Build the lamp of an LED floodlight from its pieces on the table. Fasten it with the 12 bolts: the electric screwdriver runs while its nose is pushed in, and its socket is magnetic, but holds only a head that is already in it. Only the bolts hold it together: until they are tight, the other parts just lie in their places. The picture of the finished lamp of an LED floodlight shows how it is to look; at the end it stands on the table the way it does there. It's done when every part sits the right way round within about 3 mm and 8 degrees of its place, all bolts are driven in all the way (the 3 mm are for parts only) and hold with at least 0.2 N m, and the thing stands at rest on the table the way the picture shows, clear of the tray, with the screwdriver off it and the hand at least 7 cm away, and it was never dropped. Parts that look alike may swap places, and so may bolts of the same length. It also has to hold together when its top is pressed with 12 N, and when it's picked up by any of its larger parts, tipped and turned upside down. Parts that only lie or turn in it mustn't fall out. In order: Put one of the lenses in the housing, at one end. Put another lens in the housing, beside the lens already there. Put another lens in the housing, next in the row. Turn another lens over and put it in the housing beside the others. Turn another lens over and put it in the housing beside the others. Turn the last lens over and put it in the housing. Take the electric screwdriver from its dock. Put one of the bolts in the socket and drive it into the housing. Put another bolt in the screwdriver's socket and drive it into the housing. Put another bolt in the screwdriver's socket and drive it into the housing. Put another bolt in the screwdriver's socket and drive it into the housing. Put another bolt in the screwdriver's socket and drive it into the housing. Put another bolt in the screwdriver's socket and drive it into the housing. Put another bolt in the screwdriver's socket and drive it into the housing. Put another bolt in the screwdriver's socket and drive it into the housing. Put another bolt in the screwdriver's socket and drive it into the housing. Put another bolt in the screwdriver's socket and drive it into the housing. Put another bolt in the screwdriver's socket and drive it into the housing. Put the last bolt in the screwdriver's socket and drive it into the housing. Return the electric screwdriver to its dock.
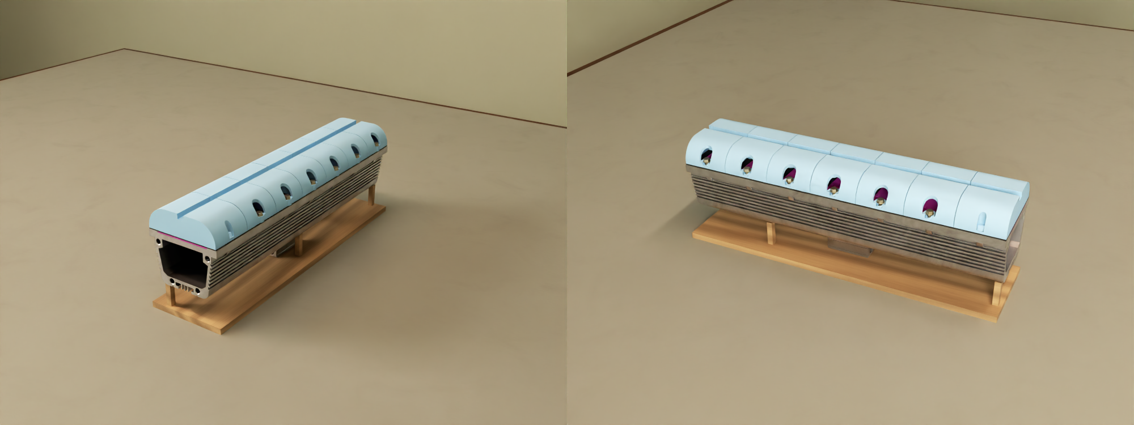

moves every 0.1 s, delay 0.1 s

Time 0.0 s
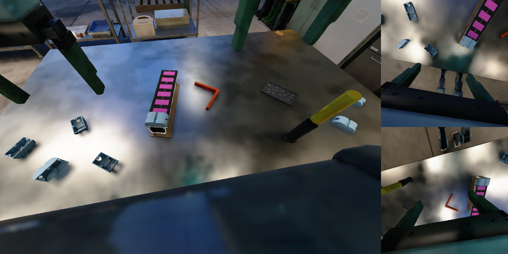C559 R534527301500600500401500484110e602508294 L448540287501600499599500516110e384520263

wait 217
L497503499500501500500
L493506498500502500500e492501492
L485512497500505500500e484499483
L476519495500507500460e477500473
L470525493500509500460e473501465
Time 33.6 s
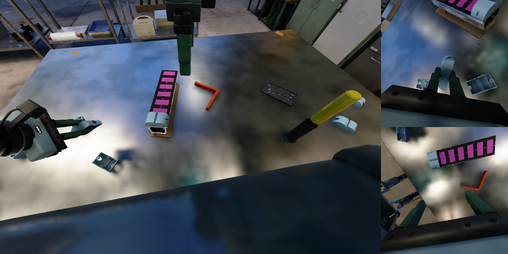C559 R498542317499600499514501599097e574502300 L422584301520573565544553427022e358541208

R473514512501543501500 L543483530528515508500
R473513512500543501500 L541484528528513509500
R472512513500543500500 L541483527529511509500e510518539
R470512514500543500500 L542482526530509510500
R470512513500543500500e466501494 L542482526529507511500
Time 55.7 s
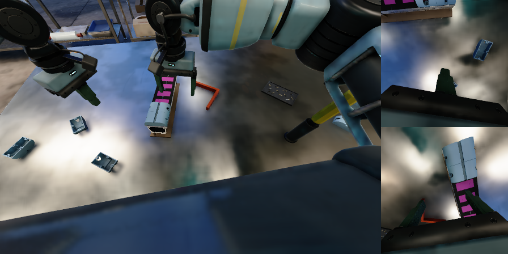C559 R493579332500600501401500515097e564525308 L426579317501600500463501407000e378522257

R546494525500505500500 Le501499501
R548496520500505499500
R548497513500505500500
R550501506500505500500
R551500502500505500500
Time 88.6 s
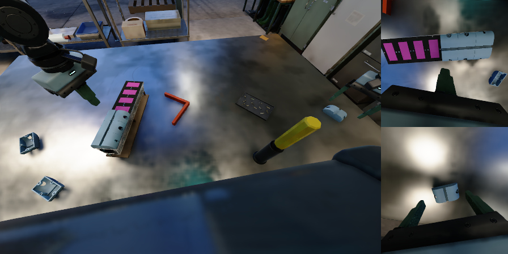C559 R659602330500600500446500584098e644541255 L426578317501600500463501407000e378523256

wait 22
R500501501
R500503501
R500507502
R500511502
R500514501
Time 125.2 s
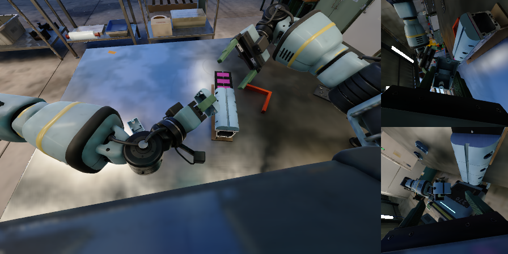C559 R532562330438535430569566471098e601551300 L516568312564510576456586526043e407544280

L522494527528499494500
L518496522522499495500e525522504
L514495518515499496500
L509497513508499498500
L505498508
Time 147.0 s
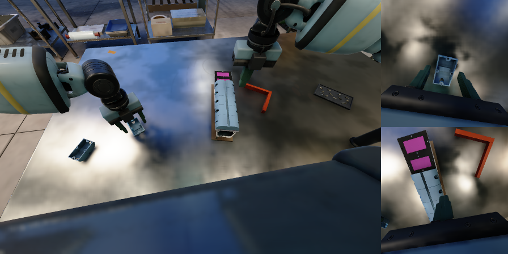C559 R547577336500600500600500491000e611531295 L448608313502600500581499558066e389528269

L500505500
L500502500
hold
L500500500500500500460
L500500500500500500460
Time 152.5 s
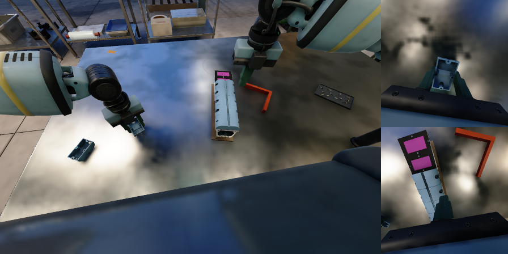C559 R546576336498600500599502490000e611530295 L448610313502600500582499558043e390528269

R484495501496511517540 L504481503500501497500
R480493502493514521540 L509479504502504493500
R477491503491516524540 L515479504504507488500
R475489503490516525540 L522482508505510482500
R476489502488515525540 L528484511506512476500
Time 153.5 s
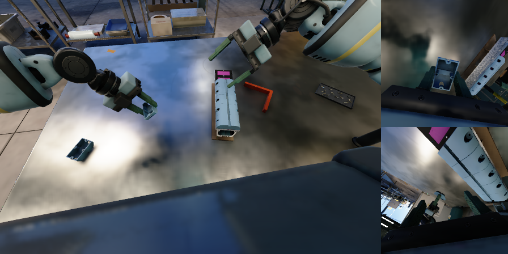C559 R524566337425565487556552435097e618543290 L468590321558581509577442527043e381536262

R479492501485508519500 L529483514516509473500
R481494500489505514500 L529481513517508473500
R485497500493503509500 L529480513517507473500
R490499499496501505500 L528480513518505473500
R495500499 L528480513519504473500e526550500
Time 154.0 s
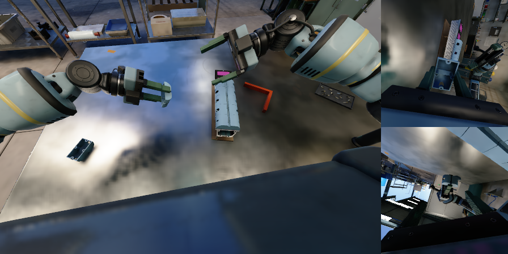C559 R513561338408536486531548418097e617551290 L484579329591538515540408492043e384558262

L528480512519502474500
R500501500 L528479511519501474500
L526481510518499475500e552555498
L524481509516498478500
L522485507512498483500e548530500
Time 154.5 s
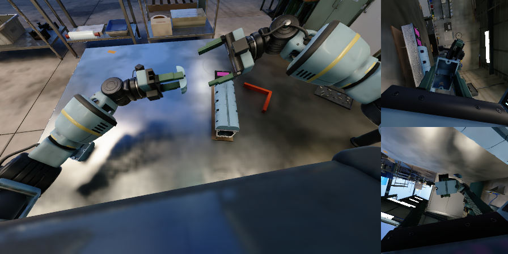C559 R512562338407534486530547417097e616552291 L498569336598485516493409458043e404587262

L518488506508499488500e540519501
L513493504504499494500
L508497502
L499501501500500500500
hold
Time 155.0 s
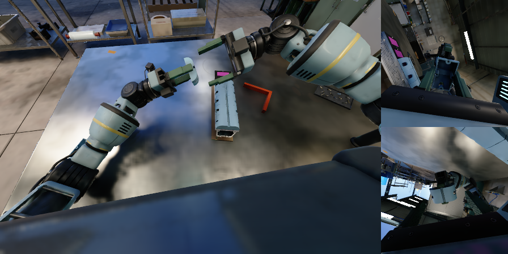C559 R512562338407534486530547417097e616552291 L504564338593466515478418447043e419596262

hold
hold
hold
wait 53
Le496497501
Le490492504
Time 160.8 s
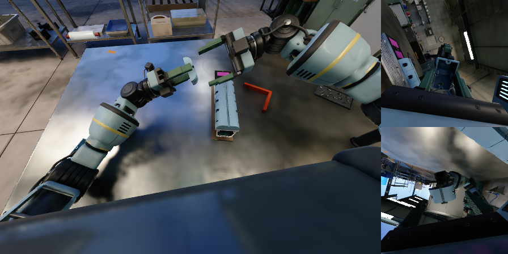C559 R512562338407534486530547417097e616552291 L504564339593466515478418447043e419596262

Le486488505
Le486486506
Le487486506
Le488486506
hold
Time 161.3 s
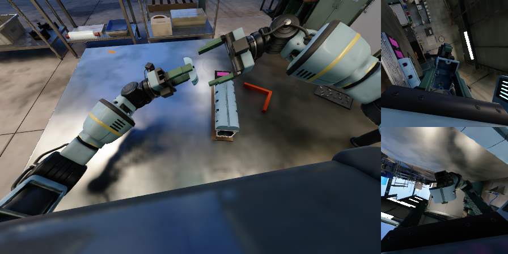C559 R512562338407534486530547417097e616552291 L504564338593466515478418447043e413590265

hold
hold
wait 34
R498500501
R495501501
R491502501499499500500
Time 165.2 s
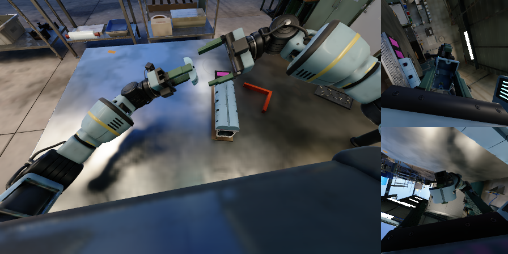C559 R512562338407534486530547417097e616552291 L504564338593466515478418447043e411588266

R487503501
R484504500499499500500
R483505498
R486506498
R489505497
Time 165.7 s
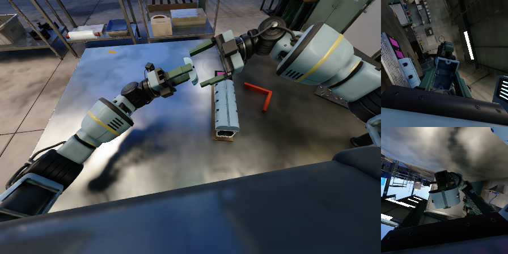C559 R505564338407534484531546417097e611553294 L504564338593466515478418447043e411588266

R493503498
R496501499
R498500500
hold
R500500500500500500460
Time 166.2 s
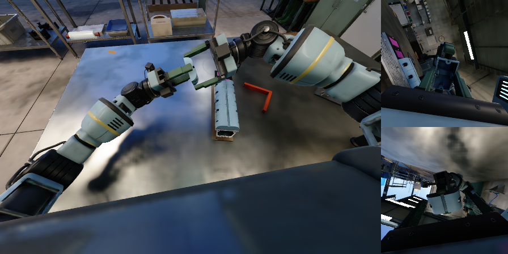C559 R501566338407534484531546417097e609554295 L504564338593466515478418447043e411588266

R500500500500500500460
R500500500500500500460
R500500501500500500460
R500500500500500500490
R500500500500500500490
R500500500500500500490
hold
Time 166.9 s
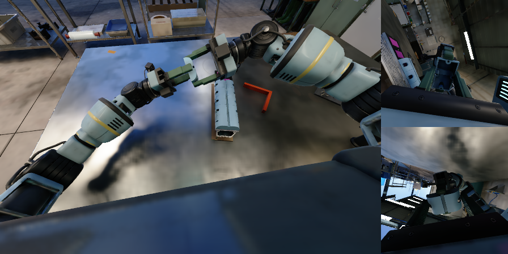C559 R501566338407534484532546417076e609554295 L504564338593466515478418447043e411588266

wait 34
L500500500500500500523
hold
hold
hold
hold
R502499501 L498501500
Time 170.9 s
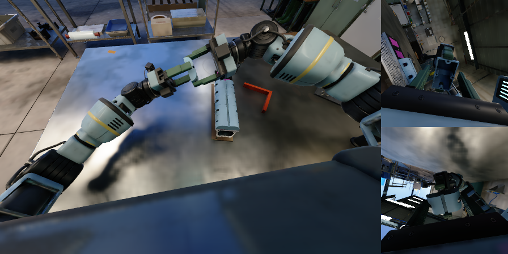C559 R501566338407534484531546417076e609554295 L504564338593466515478418447066e411588266

R504498502500500499500 L494503499
R509499504503499497500 L487505498500500501500
R513502506506497493500 L480507497500500502500e489504491
R518506510510495488500 L473509496499500507500e483502488
R521508514514493483500 L470508494498500512460e474495488
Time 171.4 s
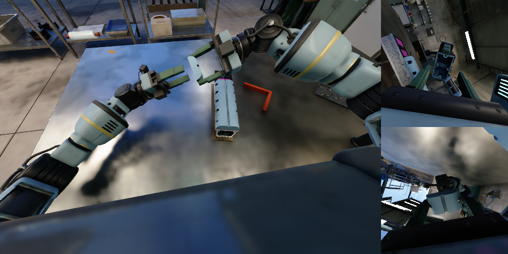C559 R506566340411542483537549421076e609552295 L497567337594469515481417447066e408589263

R523510516516492479500 L468506492497500519460e467484490
R524511518518490477500 L468507490496500524460
R525510518518488476500 L468507489496500528460
R525511518516487476500 L468507489495501529464
R524510519514486475500 L467506490495500529500
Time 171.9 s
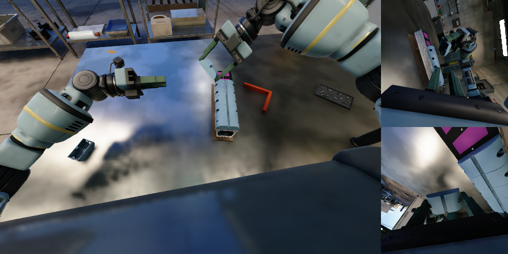C559 R519572349438578488570547447076e605540299 L480570332598511516517414452014e389577258

R524511519513485475500 L465506490495500530500
R524510519512484475500 L464505490495500530500
R525510518511484475500 L464505492495500530500
R522510516508486478500 L463506491495501530500
R519512514506488482500 L462506490495501529500
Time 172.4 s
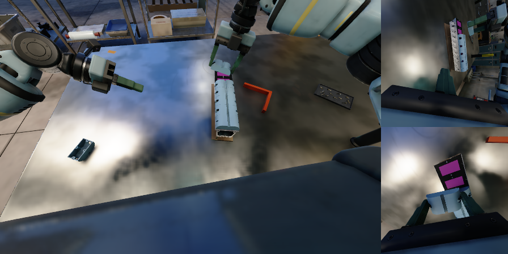C559 R533577359483598496596516479076e593531304 L461574327577563512562432460000e377553256

R514513510504491487500 L462505490495500529500e498469502
R508512505502495492500e495499501 L463503490495500530500
R504509502501498497500 L462501489495501530500
R501505501 L461502489495501530500
L466502490495500526500e505479504
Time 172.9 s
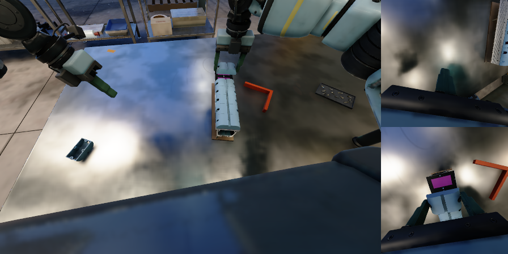C559 R538581363500600500600500491076e588528305 L439574321532595505589472464000e376536257

R499502500 L472502492496500522500e506479504
Re500500500 L480501495497501516500
L489502497498501510500e503493503
L495503497
L499497500500500502500
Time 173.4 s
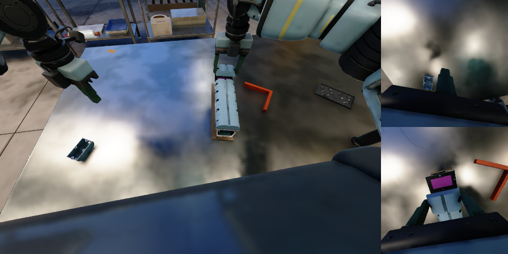C559 R538583363500600500600500491076e588530305 L428576318501600500593499464000e379530259

hold
hold
L500500500
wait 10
R500502499
R500506498
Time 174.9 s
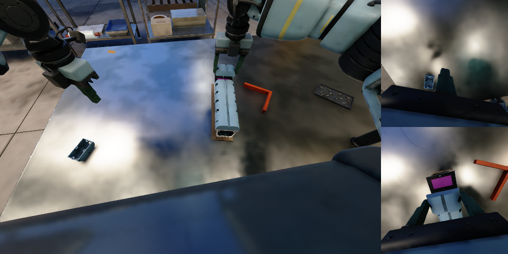C559 R538583363500600500600500491076e588529305 L428576318500600500593500464000e379529259

R501511496
R501515495
R501513495
R500510496
R499507499
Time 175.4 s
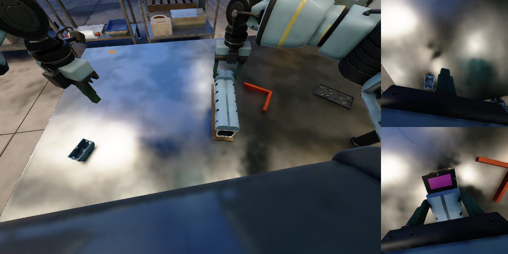C559 R538589361500600500600500491076e590532305 L427576318500600500593500464000e379529259

R500505500
R500504500
R500504500
R500505500
hold
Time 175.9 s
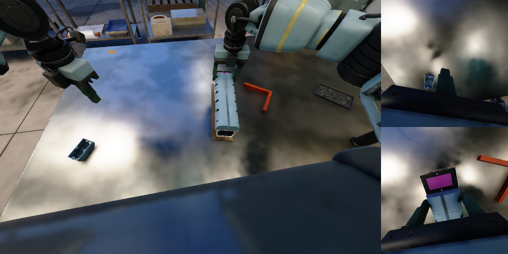C559 R538591361500600500600500491076e591533305 L428576318500600500593500464000e379529259

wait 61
R500505500500499500516
hold
hold
hold
R500504500
hold
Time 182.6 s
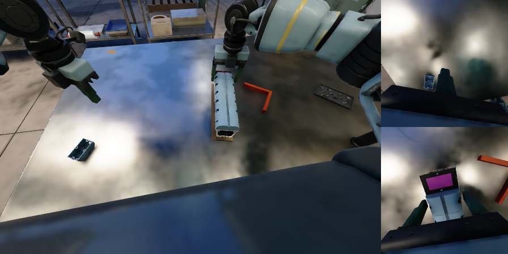C559 R538592360500600500600500491092e591533305 L428576318500600500593500464000e379529259

L500500499
R500496500 L497503496
R500493500 L493507491
R500488500 L487511483
R500483499 L480515476500499500540
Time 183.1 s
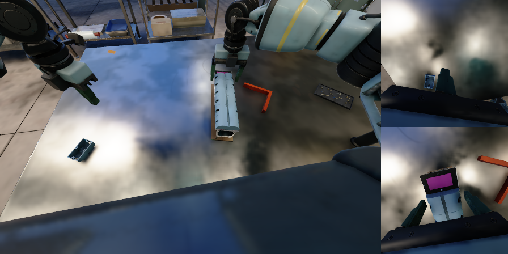C559 R538591360500600500600500492092e591532305 L426578316500600500593500464000e377530257

R502480495 L475518470500498500540
R504481489 L473520466500498499540
R508484480 L474520466500499500540
R511487472500500500460 L476520468500499500534
R512491467500500500460 L479522472
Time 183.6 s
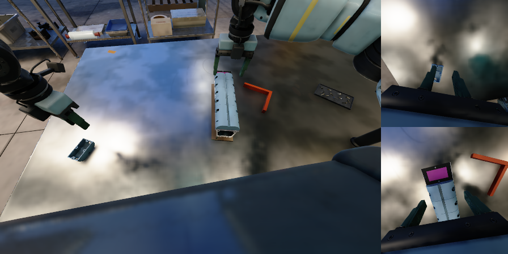C559 R540581356500600501600500492092e596528302 L413588300500600500594500467046e366535239

R512493464499500500460 L482522477499499500500
R512495466499500500460 L488519486
R511496473499500500460 L493515493e497501491
R507498483499500500460 L497509498
R502499491499500500470 L500504499
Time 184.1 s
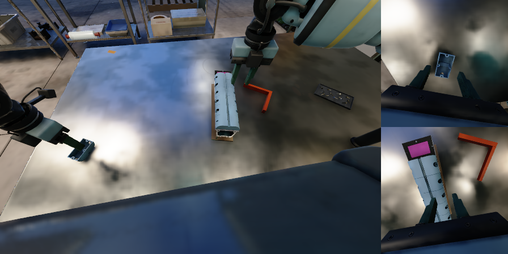C559 R546577338500600501600500492030e610526295 L405598290501600500595499468066e361538227

R500499497500500500500
L500501500
hold
hold
hold
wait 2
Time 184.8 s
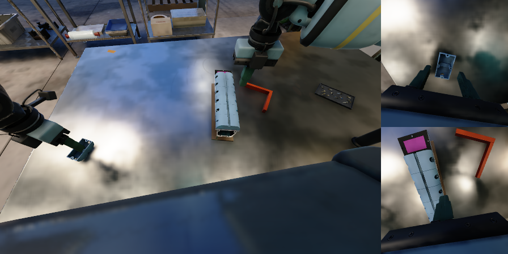C559 R547576336500600501600500492000e611526294 L405599289500600500595499468066e361538226

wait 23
L500502500
L500505500
L500510499
L501514499
L501517499501500501500
L500518499
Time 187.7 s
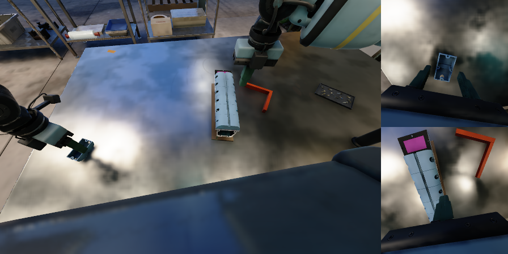C559 R547576336500600501600500492000e611526294 L405603289500600499595499468066e361539226

L500514500
L500509501
hold
L500501500
L500500500500500500460
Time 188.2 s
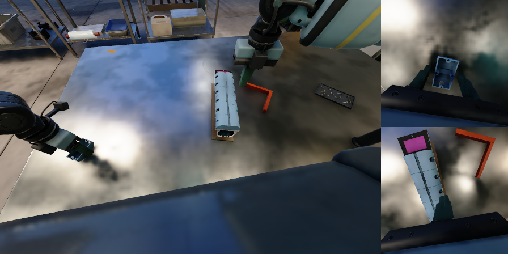C559 R547576336500600501600500492000e611526294 L405609289500600500595501468066e361541227

L500501500500500500460
L500501500500500500460
L500500500500500500460
L500500500500500500490
L500500500500500500490
L500500500500500499490
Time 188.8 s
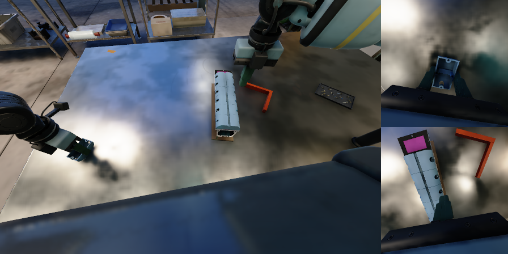C559 R547576336500600501600500492000e611526294 L405609289499600500595501468043e361541227

hold
L500500500500500500500
hold
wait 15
R499500500500499501500
R498498500500496503500 L500497500
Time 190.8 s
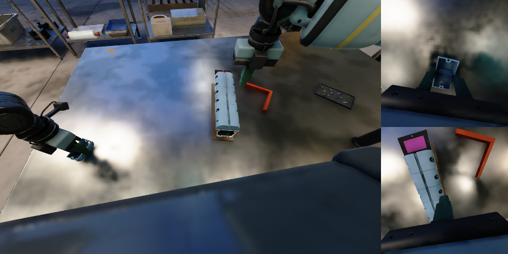C559 R547576336500600501600500492000e611526294 L405609289500600500595500468043e361541227

R496497500500491506500 L501492500
R492495500500483511500 L502486500
R490493500501477516540e511506493 L504481501500500498500
R488491501503472520540 L512479505500500494500
R486490501505470522540 L521479510501500491500
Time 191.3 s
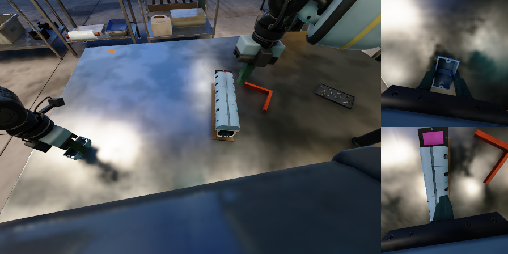C559 R543574336484599499597516516005e615528292 L406603289501600501595499468043e361540226

R485492502507470522540 L532483516502501486500
R485494503510471523540 L541486519503501482500e504498514
R484495502513471524540 L546487520504501480500
R484496501515472524535e507517494 L548485522504500479500
R483496502517474525500 L549484523503500478500
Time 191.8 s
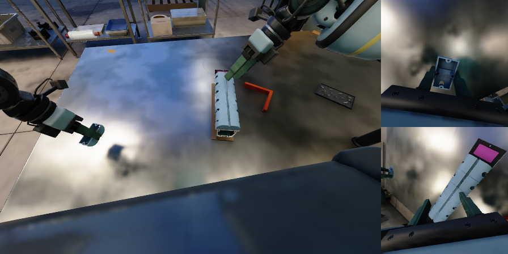C559 R535569336446584494559543568077e620537288 L424594298528596504591475466043e363539233

R483497502519476526500 L548484524504500478500
R484497501521478526500 L547483525504500478500
R484494501523480526500 L545481527504501478500
R484495501525482526500 L544482526504501478500
R485495502526485526500 L544483524504500478500
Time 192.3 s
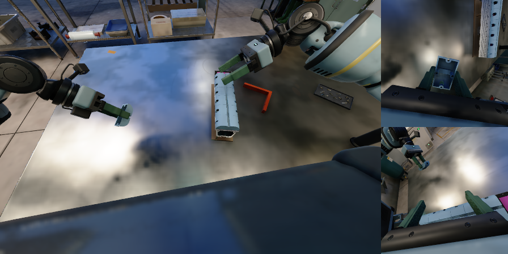C559 R526568338416554489504525597097e622551286 L450585311564576509573443463043e368544245

R486495502526488526500 L545483524505500479500e515517520
R486495501527491525500 L546483524505500479500
R486495501526493524500 L547483523504500478500
R486495501524495522500 L546483522504500478500e524528522
R486497500519497517500e486524500 L546481522504499479500
